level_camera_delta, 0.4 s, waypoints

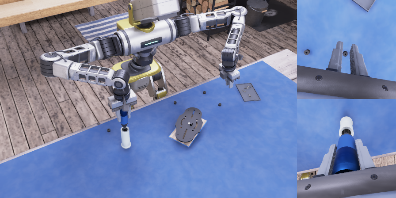R -108 900 867, 0 100 0, -88 0 -47, 35. L 426 971 1172, 22 97 11, 44 0 -90, 15. Base. Camera 1854, 0 68 74, 100 0 0

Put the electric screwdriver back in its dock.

R500512501500501500490 L500500500500500499500 B500500501
